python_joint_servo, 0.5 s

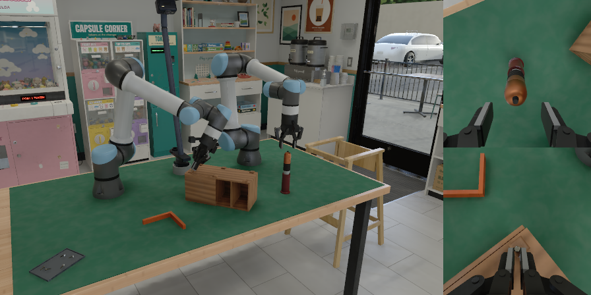R joints 44 11 103 89 110 138, 336 -78 173, -4 -52 -85, -100 0 5, 6. L joints -6 -8 112 104 90 -26, 492 332 249, 0 -1 -100, -34 -94 0, 55. Camera 1676 -737 758, -81 48 -32, 51 86 0
right.servo_j([0.774, 0.196, 1.796, 1.558, 1.921, 2.408])
right.gripper.move(0.006)
left.servo_j([-0.107, -0.145, 1.959, 1.813, 1.571, -0.453])
left.gripper.move(0.055)

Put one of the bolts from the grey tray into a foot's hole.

right.servo_j([0.775, 0.195, 1.796, 1.557, 1.921, 2.408])
right.gripper.move(0.003)
